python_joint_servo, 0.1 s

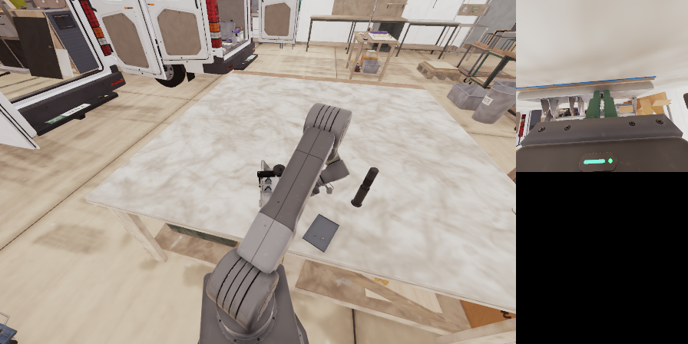R joints 41 68 62 43 85 -139, 508 -258 31, 14 78 -61, -98 18 0, 6. Torso joints 448. Base. Camera -86 -13 735, 73 -10 -68, -13 -99 0
arm.servo_j([0.722, 1.194, 1.076, 0.749, 1.486, -2.423])
arm.gripper.move(0.006)
torso.move(0.448)
base.move(0.000, 0.000, 0.000)

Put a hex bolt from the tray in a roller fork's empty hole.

arm.servo_j([0.721, 1.194, 1.077, 0.749, 1.486, -2.422])
arm.gripper.move(0.020)
